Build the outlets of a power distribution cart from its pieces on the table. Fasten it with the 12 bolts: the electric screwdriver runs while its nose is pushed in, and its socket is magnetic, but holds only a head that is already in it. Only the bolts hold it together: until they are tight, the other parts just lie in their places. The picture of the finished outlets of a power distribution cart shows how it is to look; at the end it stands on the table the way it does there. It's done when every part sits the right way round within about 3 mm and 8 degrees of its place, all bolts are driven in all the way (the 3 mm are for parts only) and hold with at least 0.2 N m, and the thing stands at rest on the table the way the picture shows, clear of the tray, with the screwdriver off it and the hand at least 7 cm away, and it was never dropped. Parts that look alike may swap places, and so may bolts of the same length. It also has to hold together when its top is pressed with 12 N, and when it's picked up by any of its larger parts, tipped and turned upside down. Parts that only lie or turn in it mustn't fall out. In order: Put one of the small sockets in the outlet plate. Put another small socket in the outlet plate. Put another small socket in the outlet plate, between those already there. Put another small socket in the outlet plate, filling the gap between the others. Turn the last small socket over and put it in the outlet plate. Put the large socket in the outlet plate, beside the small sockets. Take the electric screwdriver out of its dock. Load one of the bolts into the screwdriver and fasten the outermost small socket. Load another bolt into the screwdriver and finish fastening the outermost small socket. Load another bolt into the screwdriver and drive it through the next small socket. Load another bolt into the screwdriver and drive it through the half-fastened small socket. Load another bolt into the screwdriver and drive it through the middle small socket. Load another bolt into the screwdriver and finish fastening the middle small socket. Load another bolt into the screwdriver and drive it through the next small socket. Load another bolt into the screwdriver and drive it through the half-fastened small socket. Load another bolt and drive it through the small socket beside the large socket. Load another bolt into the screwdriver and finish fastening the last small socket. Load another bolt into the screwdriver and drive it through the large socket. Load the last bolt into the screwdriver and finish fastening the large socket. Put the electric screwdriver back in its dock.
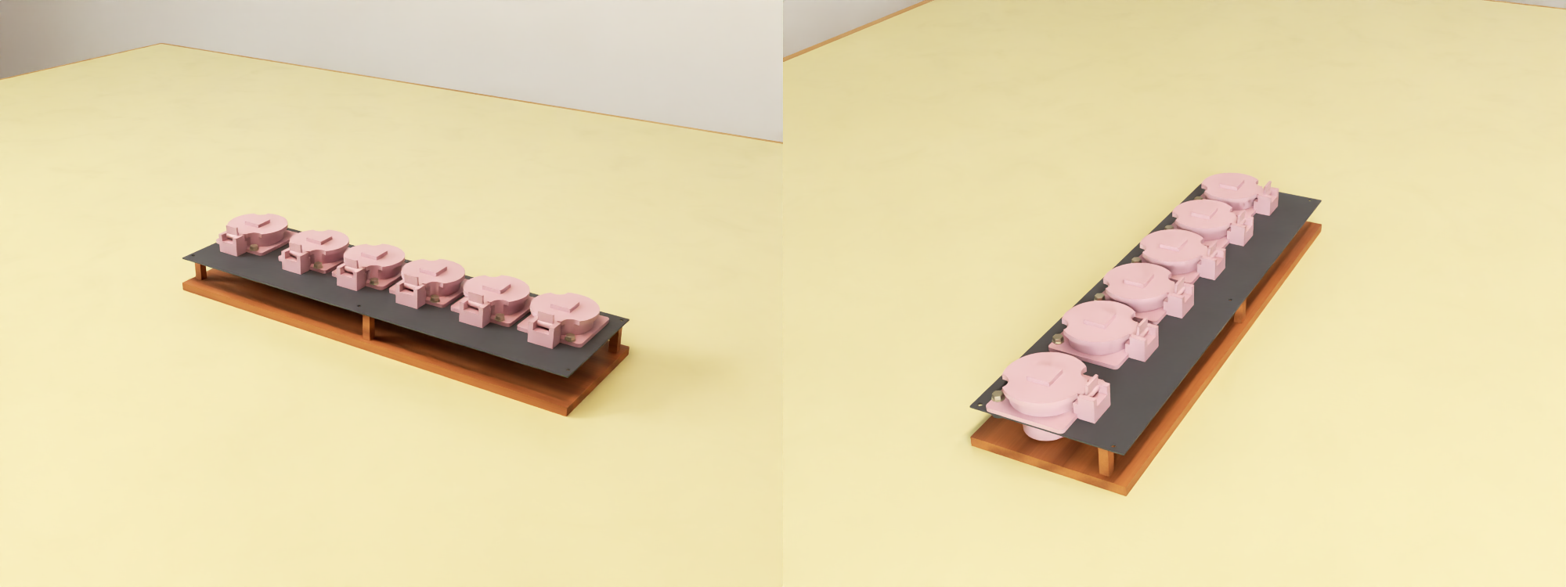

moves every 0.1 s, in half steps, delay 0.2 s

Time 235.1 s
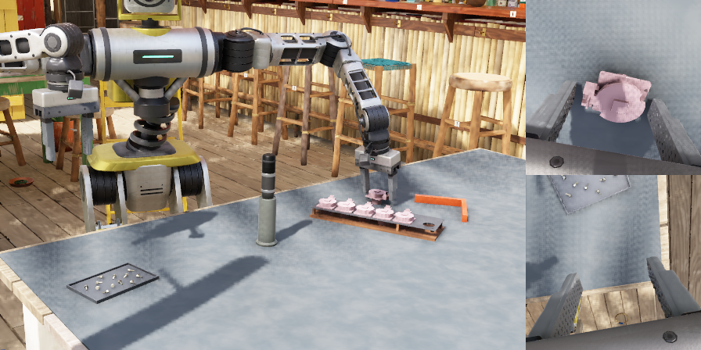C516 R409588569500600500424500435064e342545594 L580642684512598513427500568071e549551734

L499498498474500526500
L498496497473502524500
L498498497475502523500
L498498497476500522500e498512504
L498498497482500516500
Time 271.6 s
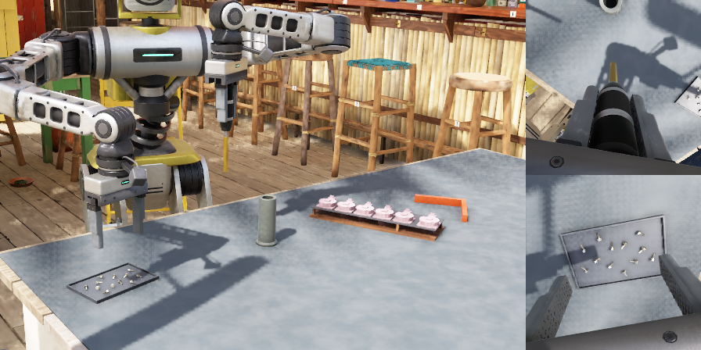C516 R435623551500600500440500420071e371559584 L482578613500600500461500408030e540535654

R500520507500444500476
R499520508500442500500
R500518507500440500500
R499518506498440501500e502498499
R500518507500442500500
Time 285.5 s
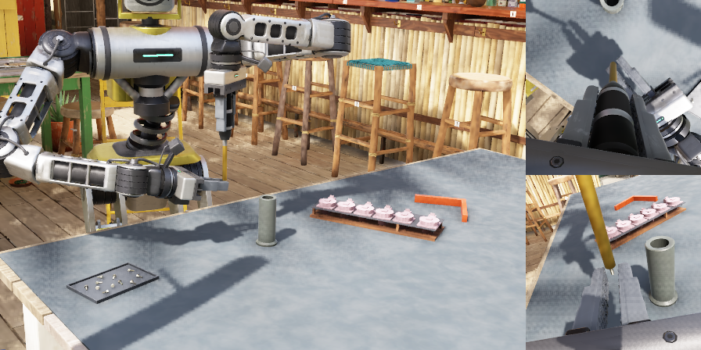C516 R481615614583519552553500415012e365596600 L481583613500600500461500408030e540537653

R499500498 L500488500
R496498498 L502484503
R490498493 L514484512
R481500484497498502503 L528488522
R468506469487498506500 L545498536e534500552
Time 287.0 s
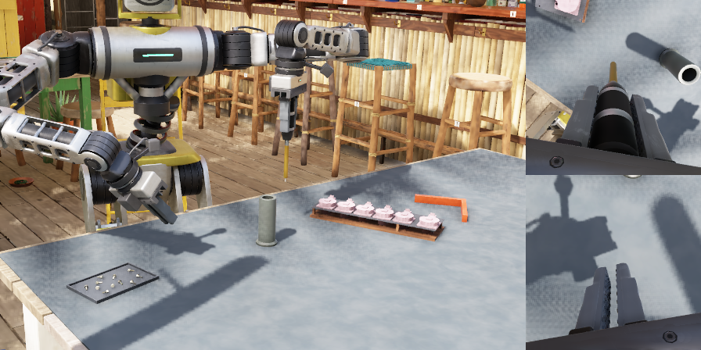C516 R453627583552579533574477437008e358574590 L518590643500600500461500408030e558545699

R438526426462474539500 L576522559
R440526430466474539500 L570524553
R444526432469476536500 L559528549
R455528446475480530500e523484491 L541530537
R467530464483484522500 L523530523
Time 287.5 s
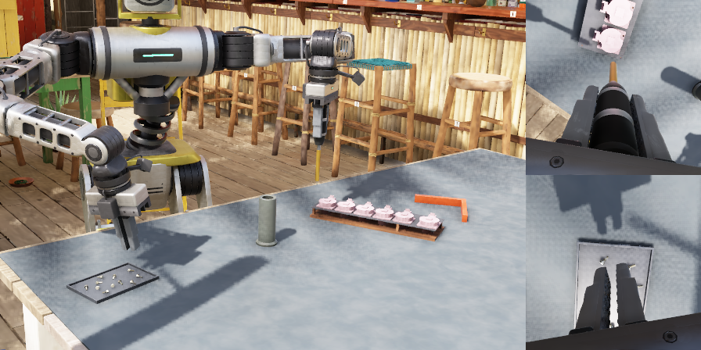C516 R436634563515598510593490464008e363566587 L538597659500600500461500408030e553550727

R481524479492492513500 L513526511
R491516491496498505500 L504516502
R497508500 L500506500
R500504500
R500502500
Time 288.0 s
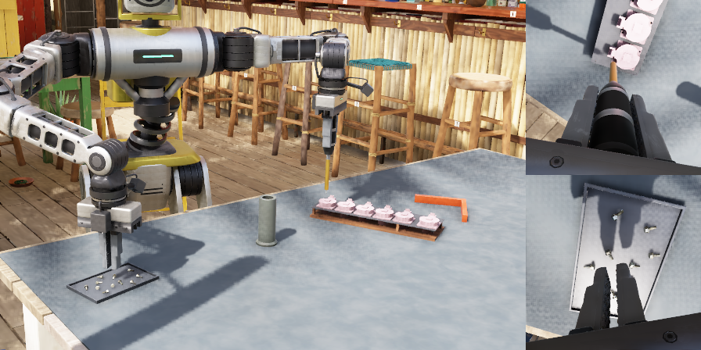C516 R430640556500600500596500473008e367565585 L543603663500600501461501408030e549551735

hold
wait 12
R500502500500498500500 L500502500
R500506500 L499506498
R500512500500498500500 L499512498
R500520500500496500500 L499516498
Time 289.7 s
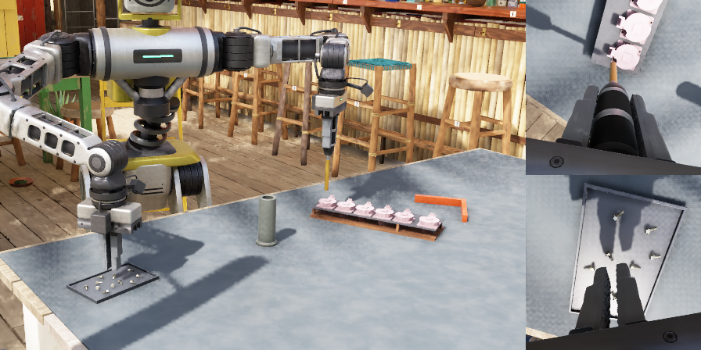C516 R430640556500600500596500474008e367565585 L543604663500600500461500408030e549551735

R498522501500494500500 L500516500
R497520500 L498510501
R499516498 L498506501
R500512500 L500504500
R500506500 L500504500
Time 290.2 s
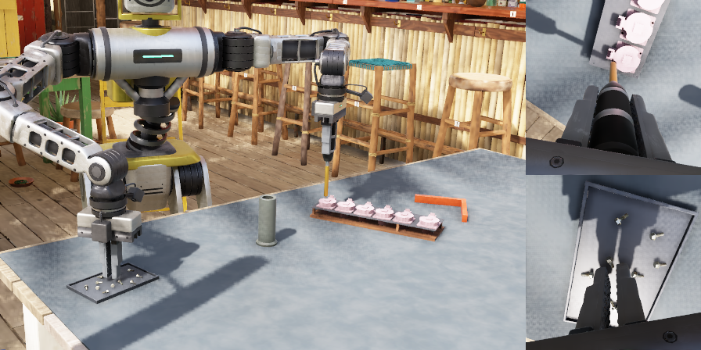C516 R430645556500600500597500477008e368567586 L543608663500600501461501408030e549551735

L500504500
R500500500500500500492 L500504500
L500502500
L500500500
L502500499
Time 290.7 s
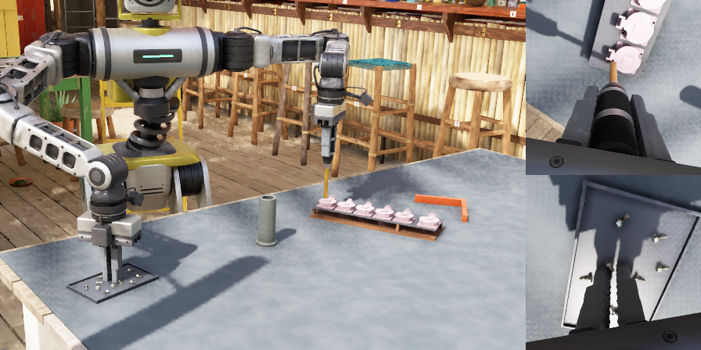C516 R430647556500600500597500477001e368568586 L543609663500600501461501408030e549551735

L503500500
hold
L498498501
L497498500
L497498500
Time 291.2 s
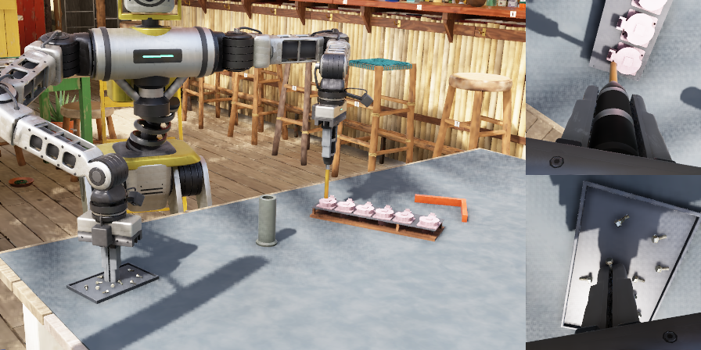C516 R430647556500600500597500477002e368568586 L543610663500600501461501408030e549551735

L498498497
hold
L502500499
hold
L501502502
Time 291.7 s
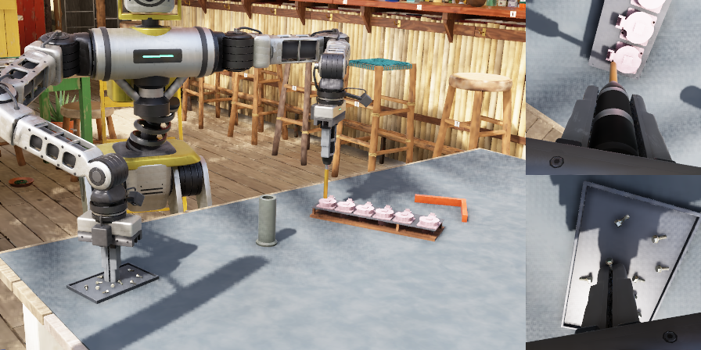C516 R430647556500600500597500477002e368568586 L542609663500600501461501408030e549551734

L500502503497500500500
hold
L500500500500500500500
hold
hold
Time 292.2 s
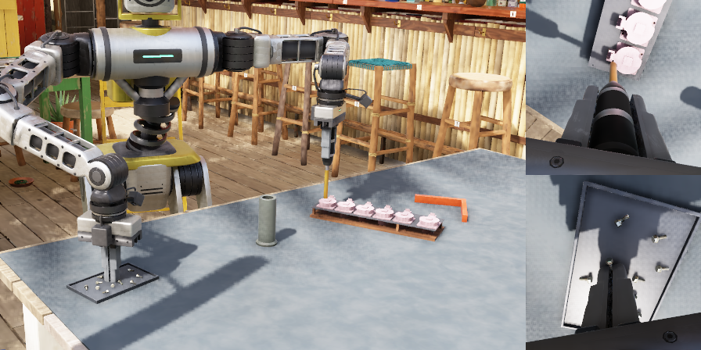C516 R430647556500600500597500477002e368568586 L543610664500600500461500408030e549551735

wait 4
L503500500
hold
L500500500
hold
L497500500
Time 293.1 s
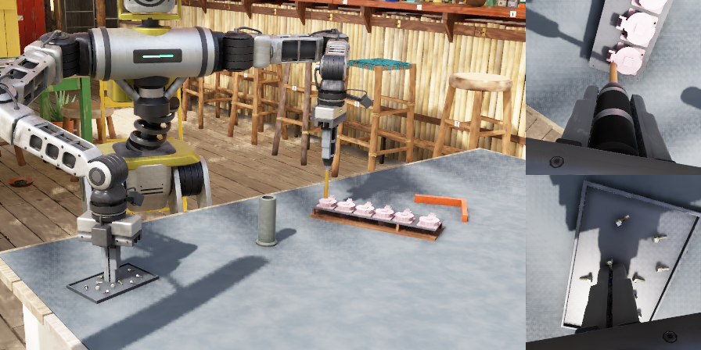C516 R430647556500600500597500477002e368568586 L543610664499600500461500408030e549551735

L499500498
L500502497
hold
L500504497
L500506500
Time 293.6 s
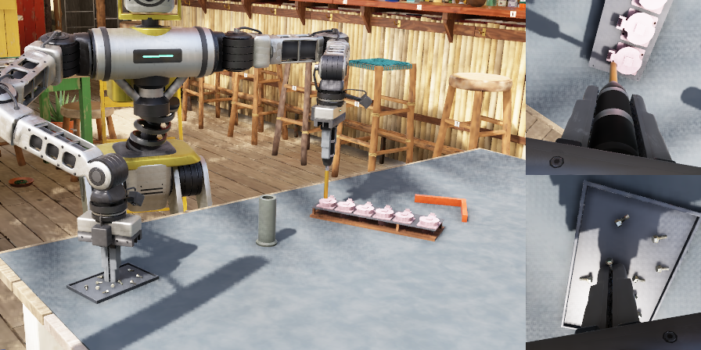C516 R430647556500600500597500477002e368568586 L543610663500600501461501408030e549551735

L500510500
L500512500
L502512499
L502512499
hold
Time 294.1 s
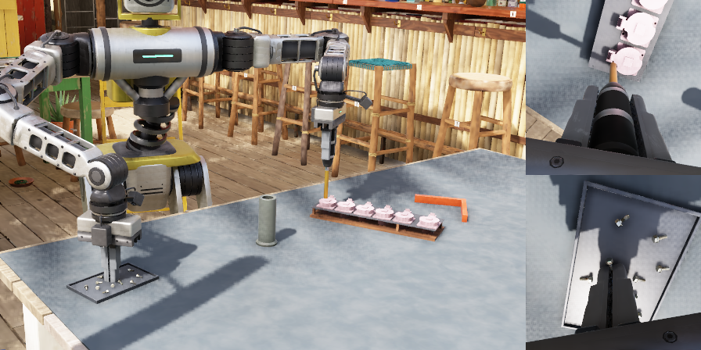C516 R430647556500600500597500477002e368568586 L543611663500600501461501408030e549551735

hold
hold
R500500500
hold
hold
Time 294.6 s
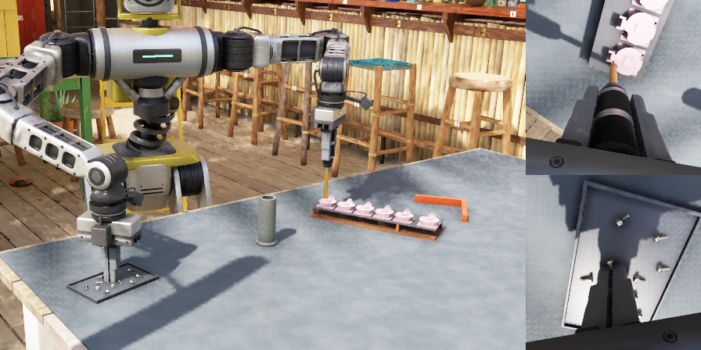C516 R430647556500600500597500477002e368568586 L543611663500600501461501408030e549551734

L501510502
hold
hold
hold
hold
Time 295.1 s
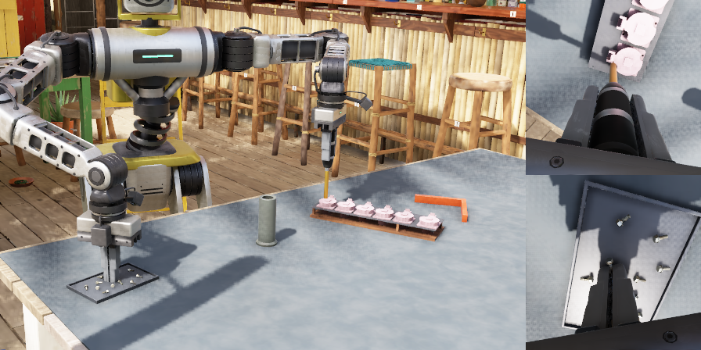C516 R430647556500600500597500477002e368568586 L543612664500600500461500408030e549551735

hold
hold
L502510499
hold
hold
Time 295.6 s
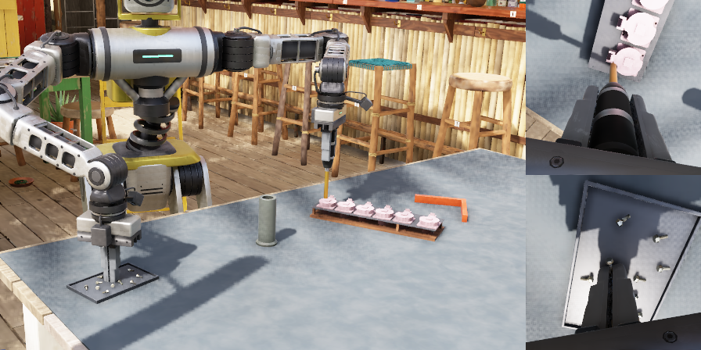C516 R429647556500600500597500477002e368568586 L543612664500600500461500408030e549551735

hold
hold
hold
L502510499
hold
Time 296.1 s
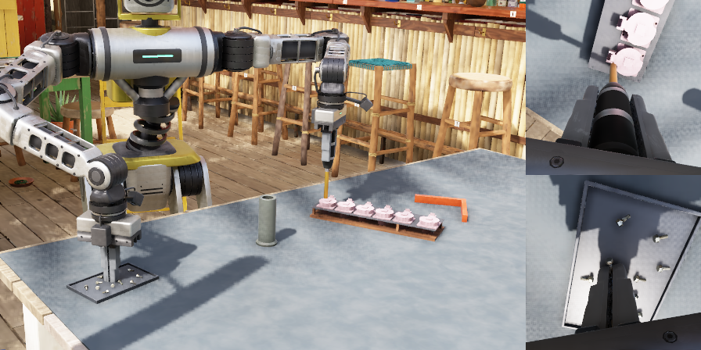C516 R429647556500600500597500477002e368568586 L543612663500600501461500408030e549551735

hold
hold
L500508500
hold
hold
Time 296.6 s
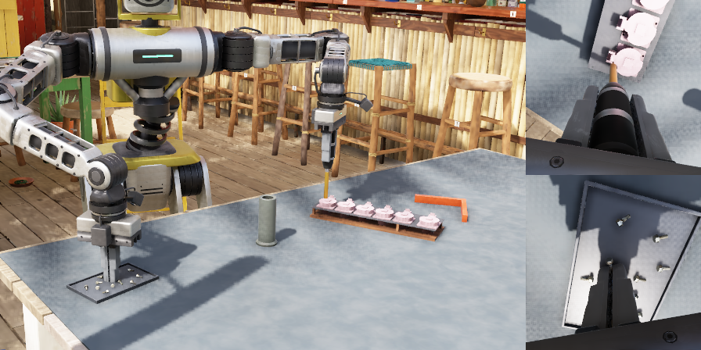C516 R429647556500600500597500477002e368568586 L543612663500600501461501408030e549551734

hold
hold
hold
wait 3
L500504500
L500502500
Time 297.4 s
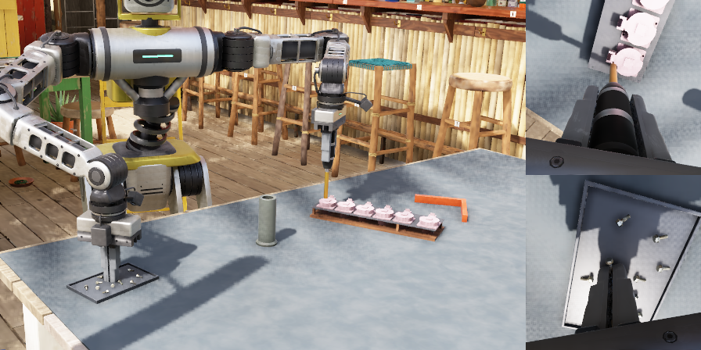C516 R430647556500600500597500477002e368568586 L543612663500600501461500408030e549551735

L502502499
L502502499
hold
hold
hold
hold
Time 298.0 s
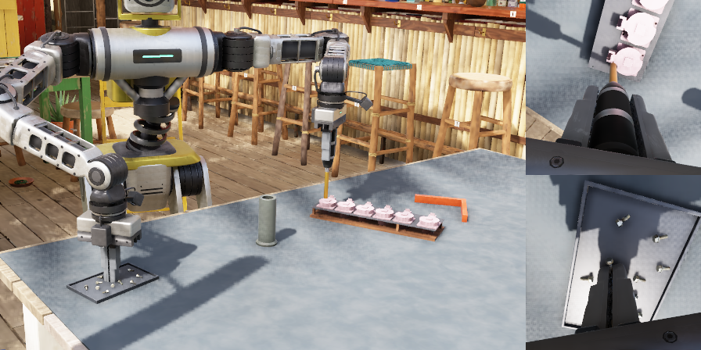C516 R430647556500600500597500477002e368568586 L543612663500600501461500408030e549551735

hold
hold
hold
hold
hold
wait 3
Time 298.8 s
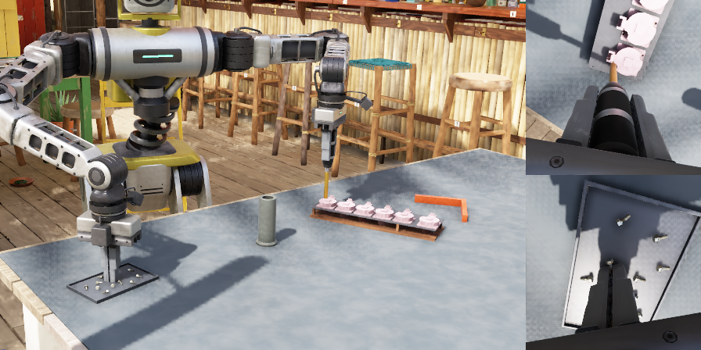C516 R430647556500600500597500477002e368568586 L543612663500600501461500408030e549551735

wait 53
R502496499 L501504502497500500500
R502490499 L502504506493500500500
R502480503 L500506514484500499500e472504544
R505470507502502499500 L502506523476500500500
R513464515507506493500 L502508530468500500500e432506587
R522464524510510486500 L502512533463502499500
R531474537515514480500 L502512533463502499500
